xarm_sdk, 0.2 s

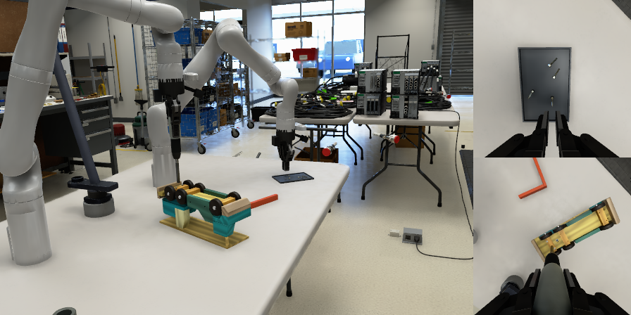R 319 8 302, 0 -1 -100, 66 -75 0, 35. L 503 532 68, -1 0 -100, 64 -77 0, 10. Camera 989 -1062 509, -39 89 -24, 92 39 -4
right.set_servo_cartesian([318.9, 7.6, 301.8, 179.9, 0.4, 41.0])
right.set_gripper_position(346)
left.set_servo_cartesian([502.5, 532.2, 68.2, -180.0, 0.5, 39.6])
left.set_gripper_position(99)

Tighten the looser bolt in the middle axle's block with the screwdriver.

right.set_servo_cartesian([319.0, -3.5, 303.5, 179.9, 0.5, 41.1])
right.set_gripper_position(253)
left.set_servo_cartesian([502.6, 532.2, 68.3, -179.9, 0.5, 39.6])
